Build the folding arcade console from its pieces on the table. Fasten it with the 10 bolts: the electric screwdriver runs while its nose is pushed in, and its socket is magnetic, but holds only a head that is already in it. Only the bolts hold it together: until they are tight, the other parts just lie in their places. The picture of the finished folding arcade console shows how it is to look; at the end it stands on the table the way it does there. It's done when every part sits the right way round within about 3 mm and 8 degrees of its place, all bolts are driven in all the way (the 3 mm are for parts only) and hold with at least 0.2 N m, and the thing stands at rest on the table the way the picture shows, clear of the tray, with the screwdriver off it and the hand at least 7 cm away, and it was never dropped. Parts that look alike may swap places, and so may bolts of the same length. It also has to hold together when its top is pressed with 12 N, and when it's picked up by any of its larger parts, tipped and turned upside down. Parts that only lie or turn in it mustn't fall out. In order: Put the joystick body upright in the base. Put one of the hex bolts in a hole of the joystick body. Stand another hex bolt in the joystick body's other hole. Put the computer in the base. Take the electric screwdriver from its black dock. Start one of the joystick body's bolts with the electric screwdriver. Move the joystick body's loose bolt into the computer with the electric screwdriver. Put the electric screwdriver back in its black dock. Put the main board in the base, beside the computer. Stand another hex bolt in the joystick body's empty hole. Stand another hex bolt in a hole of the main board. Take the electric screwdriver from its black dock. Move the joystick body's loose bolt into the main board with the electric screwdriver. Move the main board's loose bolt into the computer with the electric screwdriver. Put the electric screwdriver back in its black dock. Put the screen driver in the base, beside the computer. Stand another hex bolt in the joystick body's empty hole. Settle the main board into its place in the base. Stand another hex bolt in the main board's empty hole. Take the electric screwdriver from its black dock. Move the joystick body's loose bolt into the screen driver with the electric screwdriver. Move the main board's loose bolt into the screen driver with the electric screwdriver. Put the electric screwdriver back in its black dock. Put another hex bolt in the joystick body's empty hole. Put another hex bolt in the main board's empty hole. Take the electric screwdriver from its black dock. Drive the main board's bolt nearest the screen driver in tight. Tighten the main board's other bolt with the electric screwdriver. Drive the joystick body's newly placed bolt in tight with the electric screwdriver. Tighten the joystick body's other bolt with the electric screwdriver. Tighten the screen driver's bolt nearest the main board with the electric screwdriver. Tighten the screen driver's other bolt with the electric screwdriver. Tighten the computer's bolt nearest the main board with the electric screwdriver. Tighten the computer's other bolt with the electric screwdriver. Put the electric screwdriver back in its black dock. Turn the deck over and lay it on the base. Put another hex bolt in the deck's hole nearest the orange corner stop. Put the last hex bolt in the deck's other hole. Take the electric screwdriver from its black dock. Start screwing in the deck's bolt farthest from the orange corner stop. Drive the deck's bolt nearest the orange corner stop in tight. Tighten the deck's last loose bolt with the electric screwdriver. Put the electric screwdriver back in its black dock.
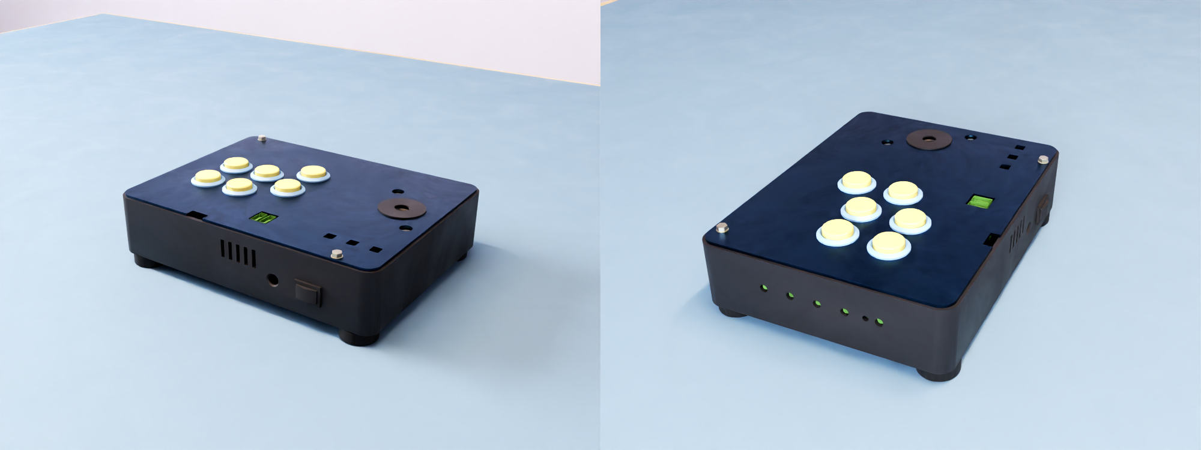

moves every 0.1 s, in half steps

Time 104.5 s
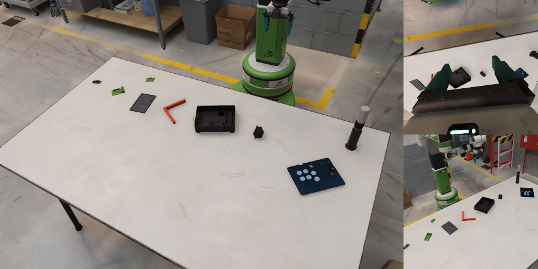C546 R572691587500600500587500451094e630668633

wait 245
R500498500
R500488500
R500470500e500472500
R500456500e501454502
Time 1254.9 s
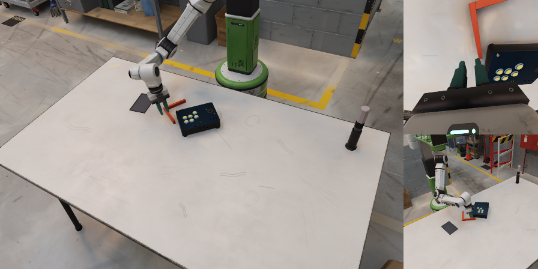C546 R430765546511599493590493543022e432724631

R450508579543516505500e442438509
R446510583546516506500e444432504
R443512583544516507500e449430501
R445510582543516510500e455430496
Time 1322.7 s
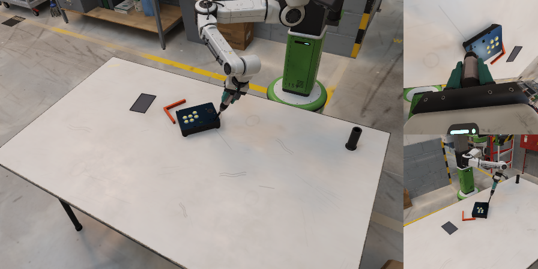C546 R510730519463590521407463494033e492656577

R503496501
R504492500
R507488496e499486494
R504482498500502500500e502472490
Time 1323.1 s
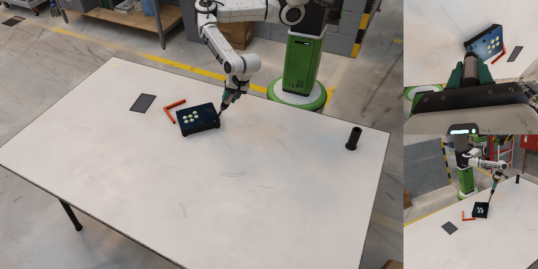C546 R511729519464591520407464495033e492655577

R498474501496508502500e503460496
R492468506493516504500
R482458509486530503500
R477454512481544503500
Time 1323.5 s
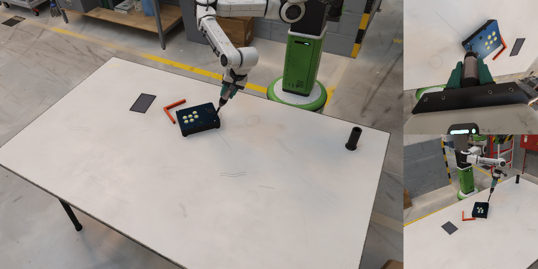C546 R508722521466592519408463513033e492648580

R471448514478554505500
R470448515476558506500
R464450518477558503500
R463454519479558502500
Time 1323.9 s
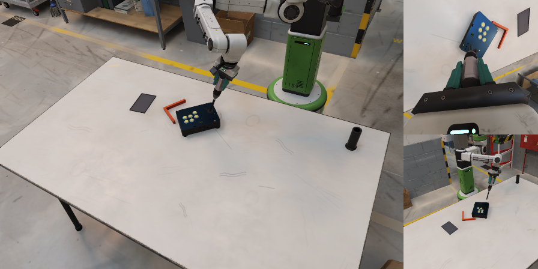C546 R501712524472595516424468556033e493645591

R459460521479558504500
R455468521479558504500
R453472522479560502500
R450478525480560501500
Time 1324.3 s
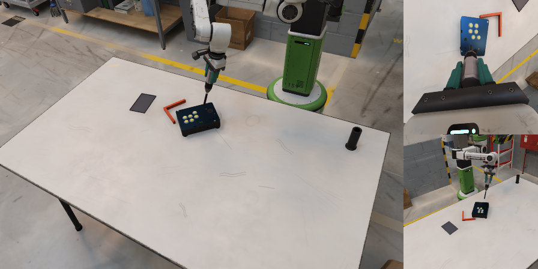C546 R492705529477596513457478588033e494644602

R448482526482560500500
R446486527484560499500
R444490526485560501500
R442492527485560501500
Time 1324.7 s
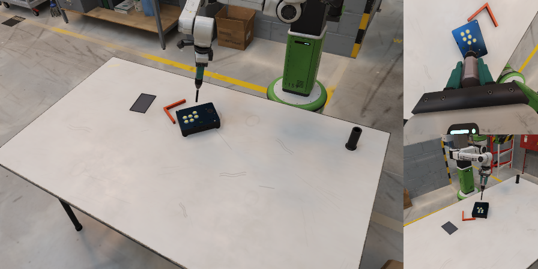C546 R480703534482598510500490599033e496645610

R442494527486560498500
R443496529486560498500
R443500529487560497500
R443502529487562497500
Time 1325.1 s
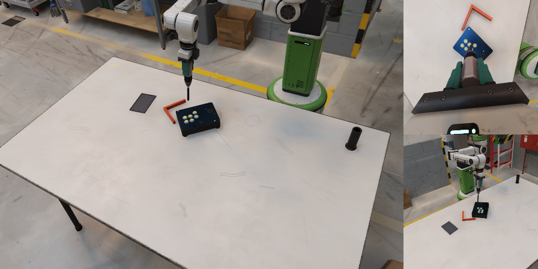C546 R467703540489599507544499590033e497648615

R446506525489562496500
R449512524489562496500
R454520524491560496500
R456526524493560495500
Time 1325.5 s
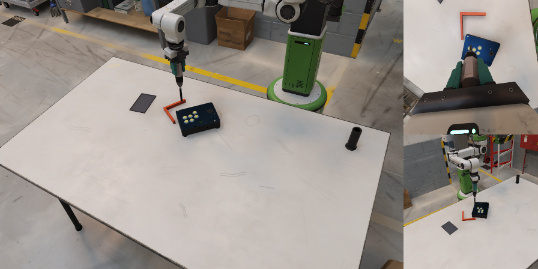C546 R456707546494600503579503561033e497652617

R460530523493560495500e498532501
R463530519494556496500
R468528516496546496500
R475522513498534496500
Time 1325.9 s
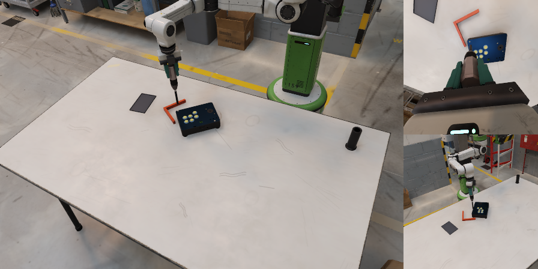C546 R449714550499600500596501526033e497658617

R484520508499522498500
R493514504499512498500
R498506501
hold
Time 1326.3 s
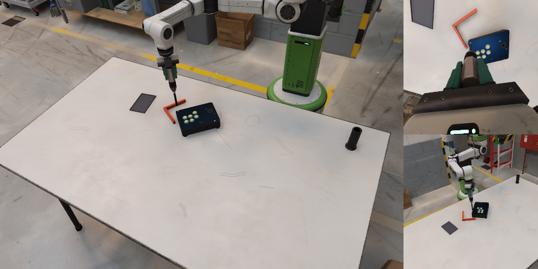C546 R447717550500600500598500519033e497660616

hold
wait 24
R500498500500502500500
R501500502500510500500
R501504502500520500500
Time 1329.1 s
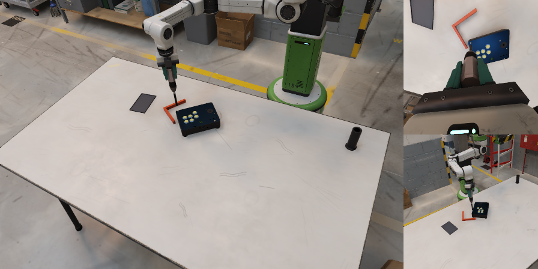C546 R447717550500600500599500516033e497660616

R499506503500530500500
R499508503500536500500
R501510502500538500500
R501510502500538500500
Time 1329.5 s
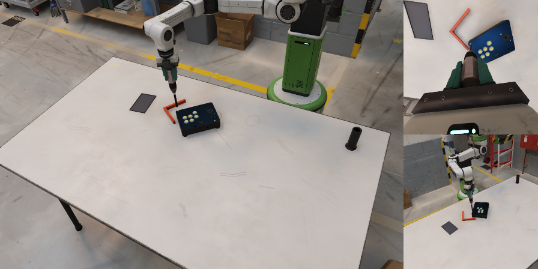C546 R447719551500600500600500491033e497661616

R501510502500540500500
R501510502500538500500
R501510502500536500500
R501510502500530500500
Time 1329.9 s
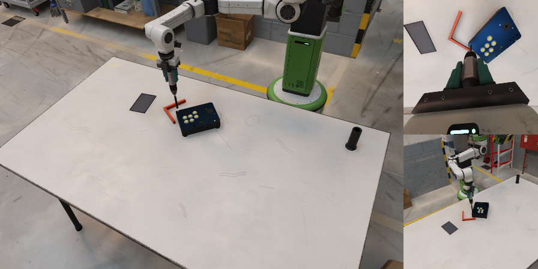C546 R447722551500600500593500463033e497663617

R501512502500518500500
R502512499500508500500
R502508499
R500502500
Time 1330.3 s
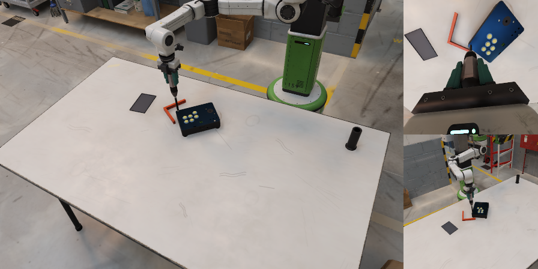C546 R447725551500600500589500455033e497665617

hold
R500500500
hold
R500500500
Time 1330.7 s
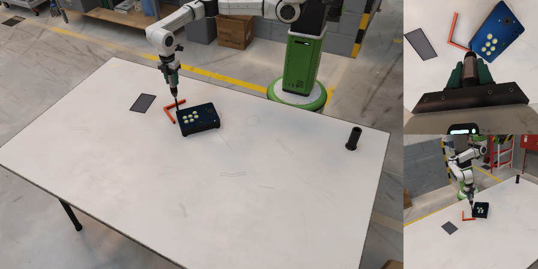C546 R447726551500600500589500455033e497665617

hold
R500500500
hold
R500500500500496500500
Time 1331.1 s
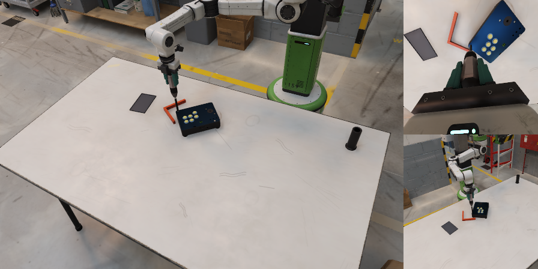C546 R447726551500600500589500455033e497665616

R500498500500480500500
R500498500500464500500
R500498500500458500500
R500498500500456500500
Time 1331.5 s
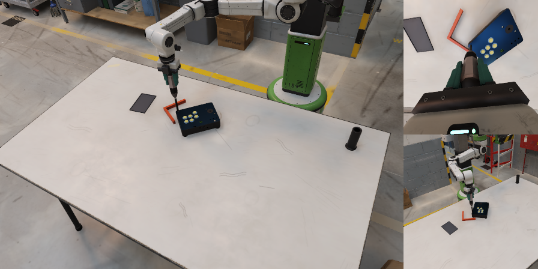C546 R447726551500600500597500476033e497665616

R500498500500456500500
R500498500498456501500
R500498500498456501500
R500498500500456500500
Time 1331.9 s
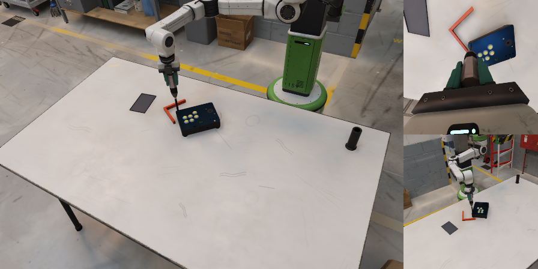C546 R447726551500600500600500509033e497665616

R499498498500456500500
R500498500500456500500
R500498500498456501500
R500498500498456501500
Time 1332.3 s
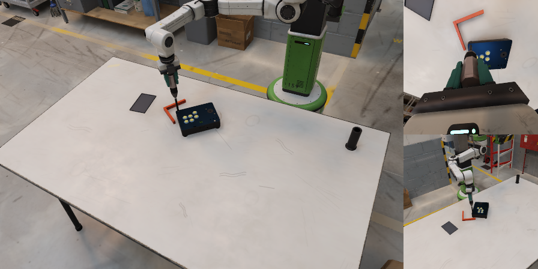C546 R447726551501600500591499541033e497664616

R499498498498456501500
R499498498499456503500
R499498498499456503500
R500498500498456501500
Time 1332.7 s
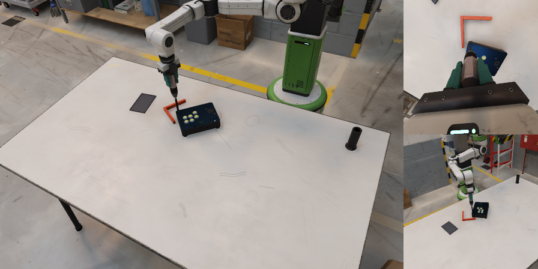C546 R447726551501600501573499568033e497664616

R500498500498456501500e501508502
R500498500500456500500
R500498500500456500500
R502498499498456501500
